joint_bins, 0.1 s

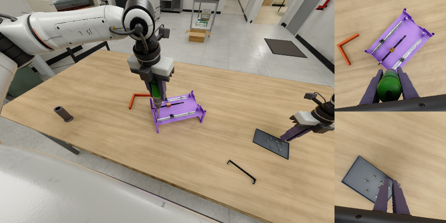R joints 75 45 -83 52 84 -81 -5, 573 -434 36, 0 0 -100, 19 -98 0, 10. L joints 101 44 -88 112 -90 90 -118, 465 169 230, 21 -2 -98, -9 -100 0, 37. Torso joints 337. Base. Head 18 50. Camera 144 25 542, 61 20 -76, 32 -95 0

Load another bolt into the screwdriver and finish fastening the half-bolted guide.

127 131 128 133 128 129 132 20 127 128 128 128 127 127 128 0 128 128 128 128 128 128
